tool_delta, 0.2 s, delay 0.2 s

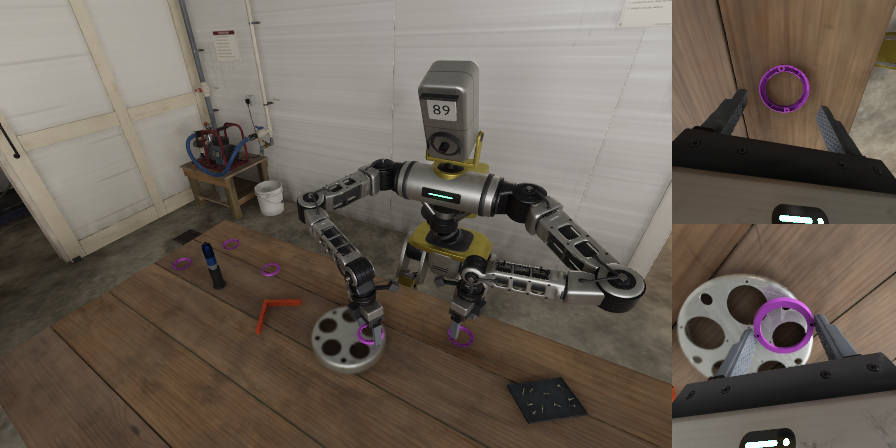R 43 765 629, 10 99 -7, 45 -10 -89, 74. L 319 798 663, 0 100 0, 74 0 68, 87. Base. Camera 854, -4 54 84, 100 7 0

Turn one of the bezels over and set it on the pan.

R459503527512493501495 L500500500500500500500 B500500500
